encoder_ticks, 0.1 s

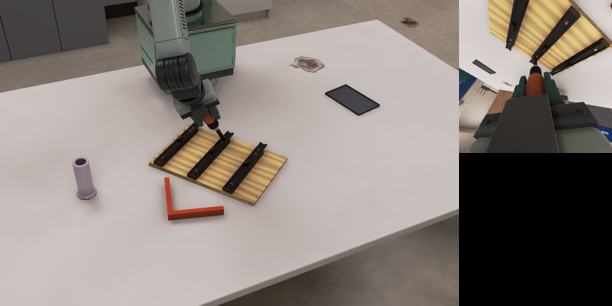R joints 27 50 11 96 12 63 -16, 412 -103 155, -33 45 -83, -24 -89 -38, 35. Camera 1382 -508 884, -70 34 -63, 42 91 2
2355,2621,2169,3141,2183,2766,1861,35

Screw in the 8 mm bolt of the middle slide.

2329,2558,2162,3219,2176,2686,1882,0
